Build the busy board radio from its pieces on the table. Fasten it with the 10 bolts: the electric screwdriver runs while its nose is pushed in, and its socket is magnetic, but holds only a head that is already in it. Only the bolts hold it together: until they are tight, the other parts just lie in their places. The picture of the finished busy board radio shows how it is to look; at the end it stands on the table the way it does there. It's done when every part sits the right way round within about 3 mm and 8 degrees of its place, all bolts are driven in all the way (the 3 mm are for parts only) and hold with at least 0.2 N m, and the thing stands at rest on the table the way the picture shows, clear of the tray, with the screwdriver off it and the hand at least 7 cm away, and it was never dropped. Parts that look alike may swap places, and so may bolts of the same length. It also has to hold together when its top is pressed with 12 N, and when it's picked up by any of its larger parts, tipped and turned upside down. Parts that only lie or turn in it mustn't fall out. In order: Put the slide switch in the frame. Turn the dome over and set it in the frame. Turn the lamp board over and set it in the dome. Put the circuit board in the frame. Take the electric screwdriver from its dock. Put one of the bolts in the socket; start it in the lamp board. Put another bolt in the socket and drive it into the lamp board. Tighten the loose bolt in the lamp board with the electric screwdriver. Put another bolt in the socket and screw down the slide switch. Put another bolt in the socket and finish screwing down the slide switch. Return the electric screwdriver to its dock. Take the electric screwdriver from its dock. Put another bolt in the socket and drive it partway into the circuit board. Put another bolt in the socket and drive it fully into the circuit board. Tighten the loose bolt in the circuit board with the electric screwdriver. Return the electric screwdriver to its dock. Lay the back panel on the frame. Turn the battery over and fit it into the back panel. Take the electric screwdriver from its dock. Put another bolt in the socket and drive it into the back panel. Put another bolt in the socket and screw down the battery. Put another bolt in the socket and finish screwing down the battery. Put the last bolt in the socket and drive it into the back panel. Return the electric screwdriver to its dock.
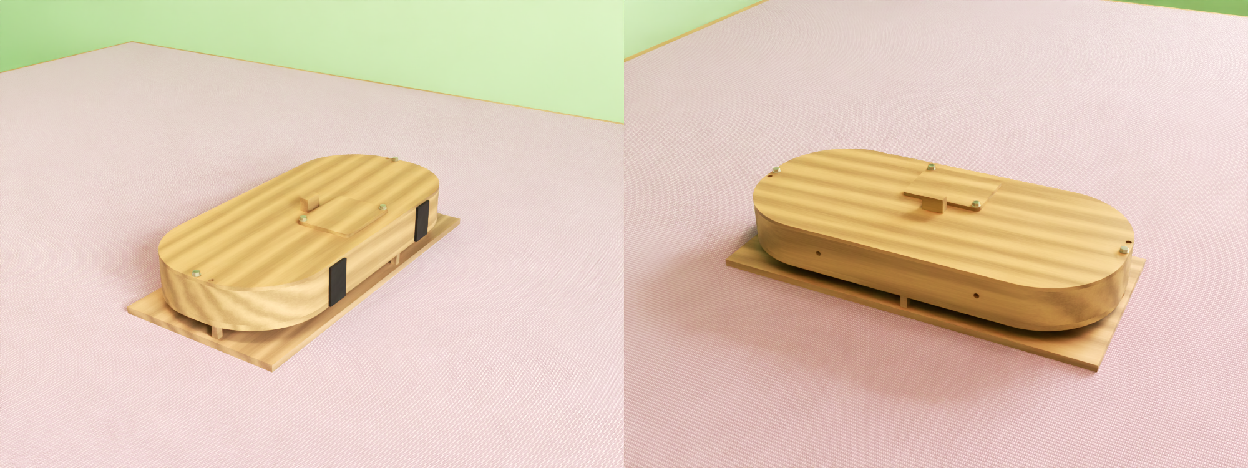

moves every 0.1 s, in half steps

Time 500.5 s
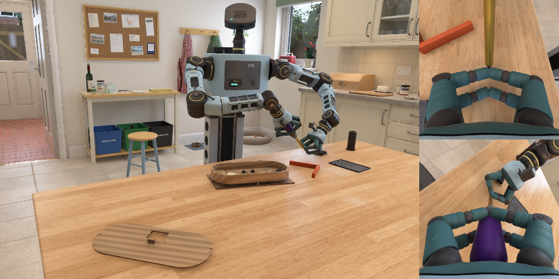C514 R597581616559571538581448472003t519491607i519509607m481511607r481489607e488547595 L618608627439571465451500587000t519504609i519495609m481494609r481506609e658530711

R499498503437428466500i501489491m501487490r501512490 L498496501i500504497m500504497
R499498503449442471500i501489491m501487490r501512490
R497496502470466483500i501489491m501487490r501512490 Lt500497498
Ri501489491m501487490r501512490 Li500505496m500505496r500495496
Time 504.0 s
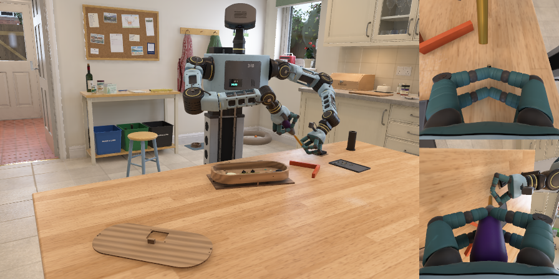C514 R593576612558573536572433520003t519491607i519509607m481511607r481489607e485543593 L618608627438571465451500587000t519504609i519496609m481494609r481506609e658530711

Rr501512490
Rr501512490
Rr501512490
Rr501512490
Rr501512490
Ri501489490r501512490
Ri501489490r501512490
R499498503r501512490 Lt500498498
R501502506i501489491
R506508510i501489491
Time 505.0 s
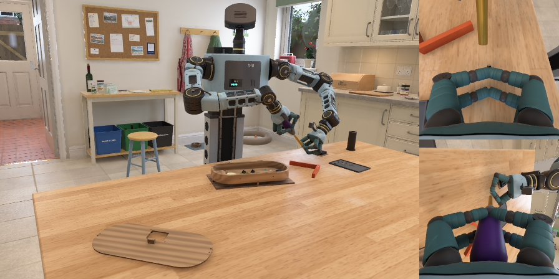C514 R593577612558573536572433520003t519491607i519509607m481511607r481489607e485543593 L618608627439571465451500587000t519504609i519496609m481494609r481506609e658530711

R512516516i501489491
R513520520r501512490
R513518518r501512490
R509512516i501489491
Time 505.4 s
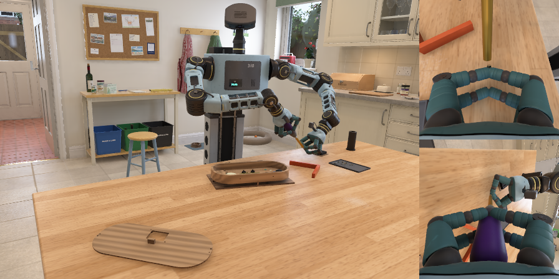C514 R596580615558573536572433520003t519491607i519509607m481511607r481489607e488545594 L618608627439571465451500587000t519504609i519496609m481494609r481506609e658530711

R503506510i501489491 L498498501
R499502507i501489491
R497500504i501489491
R497500504494492497500i501489491
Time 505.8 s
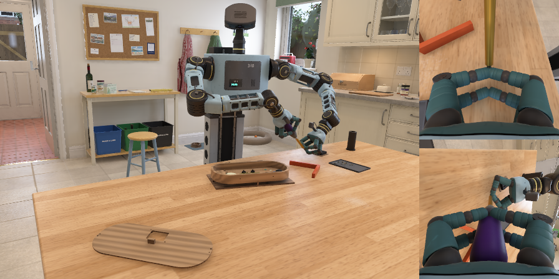C514 R596581616558573536572433520003t519491607i519509607m481511607r481489607e488545594 L618608627439571465451500587000t519504609i519496609m481494609r481506609e658530711

R498500501471466484500i501489491
R498498501450442473500i501489491
R498498501440430467500t500508494i501489491
R498498501447436470500i501489491
